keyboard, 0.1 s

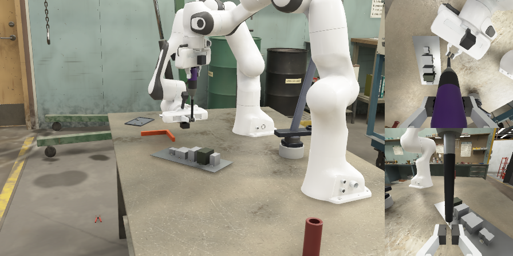R 0 460 1744, 40 0 -92, -92 0 -40, 7. L 7 266 1729, 0 100 0, 58 0 81, 37. Camera 1346, 0 27 96, 100 -1 0

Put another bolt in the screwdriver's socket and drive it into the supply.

R> a2 r1 w5 L> r6 x37
